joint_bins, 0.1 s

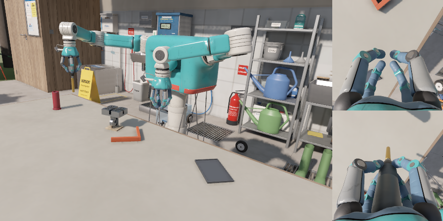R joints 80 56 -60 78 90 -100 -124, 545 -296 253, 0 1 -100, -96 28 1, 24, tips 0 -18 122, 19 0 122, 0 19 122, -19 0 123. L joints 86 73 -85 122 -85 76 -45, 392 269 176, 0 0 -100, -34 -94 0, 16, tips 0 15 123, 15 0 123, 0 -15 123, -15 0 123. Torso joints 426. Base. Camera 1041 986 470, -66 -69 -31, -73 68 6

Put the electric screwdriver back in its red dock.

127 130 129 116 127 128 113 19 128 128 128 128 128 128 128 128 128 128 128 128 129 128 128 127 129 128 127 33 128 128 128 128 128 128 128 128 128 128 128 128 127 128 128 128
